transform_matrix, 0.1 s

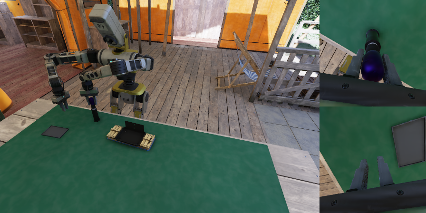R 399 -280 133, 0 0 -100, 100 2 0, 20. L 311 -109 161, 0 0 -100, 41 -91 0, 35. Base. Camera 1111 638 852, -78 -23 -59, -30 95 2
right matrix: -0.025 1.000 0.001 0.399 1.000 0.025 0.002 -0.280 0.002 0.001 -1.000 0.133; gripper: 0.020
left matrix: 0.912 0.410 0.003 0.311 0.410 -0.912 0.000 -0.109 0.003 0.002 -1.000 0.161; gripper: 0.035
base: 0.000 0.000 0.000

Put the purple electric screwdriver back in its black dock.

right matrix: -0.025 1.000 0.000 0.399 1.000 0.025 0.002 -0.280 0.002 0.000 -1.000 0.133
left matrix: 0.912 0.410 0.004 0.312 0.410 -0.912 -0.002 -0.109 0.003 0.003 -1.000 0.160; gripper: 0.000
